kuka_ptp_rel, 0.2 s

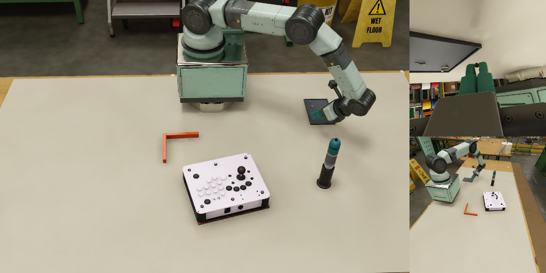R joints -59 75 4 67 10 81 16, 169 385 48, -53 -46 -71, 65 -76 1, 6. Camera 1419 -57 1168, -71 2 -70, 2 100 0

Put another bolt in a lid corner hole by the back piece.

PTP_REL {A1 3.47, A2 -6.16, A3 -1.98, A4 9.59, A5 0.62, A6 -10.06, A7 -0.01}
GRIP(0.0)
